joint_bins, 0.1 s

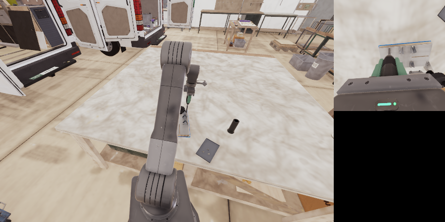R joints 20 52 61 2 67 -100, 624 -265 162, 1 2 -100, -98 18 0, 32. Torso joints 449. Base. Camera -85 -11 736, 72 -10 -68, -13 -99 0

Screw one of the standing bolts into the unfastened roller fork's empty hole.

128 128 128 128 128 128 0 128 128 128 128
